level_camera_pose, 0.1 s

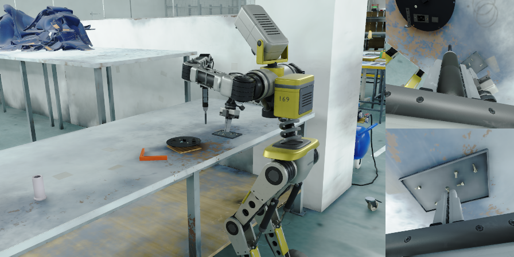R 178 618 2141, -17 98 -13, 68 2 -74, 2. L 57 417 2037, 0 100 0, 14 0 99, 30. Base. Camera 649, -1 27 96, 100 3 0
R544655785483598487568502426002 L514604759500600500514500599030 B500500500

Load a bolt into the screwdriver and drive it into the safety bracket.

R542651784478596481584509446000 L514604759500600500514500599020
